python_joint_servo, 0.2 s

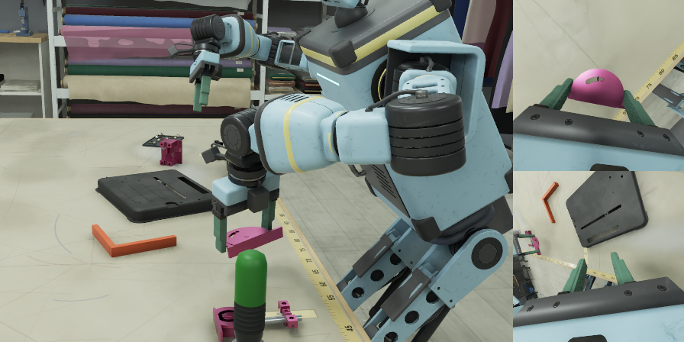R joints 106 77 -62 124 110 -76 37, 425 -266 213, 12 50 -86, 21 -86 -47, 45. L joints 121 72 -101 128 -87 71 -8, 389 273 71, -3 -24 -97, -89 -44 14, 89. Torso joints 357. Base. Camera 554 1289 488, -17 -95 -28, -99 17 4
right.servo_j([1.856, 1.337, -1.080, 2.171, 1.918, -1.324, 0.653])
right.gripper.move(0.045)
left.servo_j([2.105, 1.259, -1.763, 2.238, -1.526, 1.244, -0.143])
left.gripper.move(0.089)
torso.move(0.357)
base.move(0.000, 0.000, 0.000)

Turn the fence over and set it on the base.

right.servo_j([1.797, 1.334, -1.067, 2.226, 1.950, -1.144, 0.616])
right.gripper.move(0.032)
left.servo_j([2.093, 1.250, -1.747, 2.218, -1.437, 1.161, -0.016])
left.gripper.move(0.079)
torso.move(0.361)
